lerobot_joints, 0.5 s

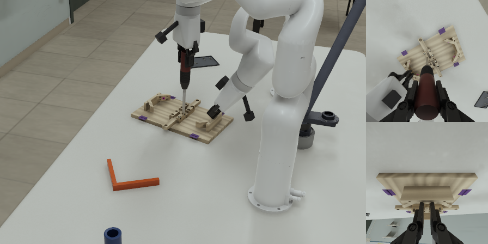R joints 11 12 60 140 -61 52 -45, 281 11 75, 52 -16 -84, 29 96 0, 11. L joints 9 -1 36 115 1 66 88, 393 -3 245, 0 0 -100, 69 -72 0, 34. Camera 65 1464 896, 19 -84 -51, -97 -24 4
{"right_j1.pos": 11.4, "right_j2.pos": 11.9, "right_j3.pos": 59.8, "right_j4.pos": 140.4, "right_j5.pos": -60.7, "right_j6.pos": 51.7, "right_j7.pos": -45.1, "right_grip.pos": 13, "left_j1.pos": 9.1, "left_j2.pos": -0.6, "left_j3.pos": 35.7, "left_j4.pos": 114.7, "left_j5.pos": 0.6, "left_j6.pos": 65.7, "left_j7.pos": 88.3, "left_grip.pos": 38}

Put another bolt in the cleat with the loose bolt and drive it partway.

{"right_j1.pos": 11.6, "right_j2.pos": 12.7, "right_j3.pos": 59.3, "right_j4.pos": 140.8, "right_j5.pos": -61.7, "right_j6.pos": 51.5, "right_j7.pos": -44.3, "right_grip.pos": 13, "left_j1.pos": 9.2, "left_j2.pos": -0.7, "left_j3.pos": 35.7, "left_j4.pos": 115.1, "left_j5.pos": 0.7, "left_j6.pos": 65.3, "left_j7.pos": 88.4, "left_grip.pos": 0}
